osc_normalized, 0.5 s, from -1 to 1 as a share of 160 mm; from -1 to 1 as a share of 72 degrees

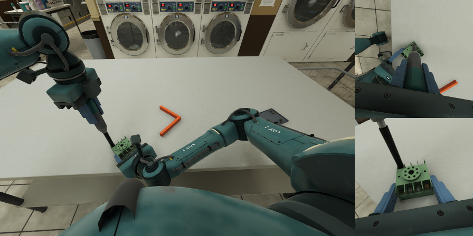R 409 78 20, 77 44 -45, 50 -87 0, 65. L 442 120 190, 1 1 -100, 92 -38 0, 28. Base. Head -17 46. Camera 105 -24 465, 66 -21 -72, -30 -95 0

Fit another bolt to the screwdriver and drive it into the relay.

[0.000, 0.000, 0.000, 0.000, 0.000, 0.000, 0.00, 0.000, 0.000, 0.000, 0.000, 0.000, 0.000, 1.00, 0.000, 0.000, 0.000, 0.000, 0.000]
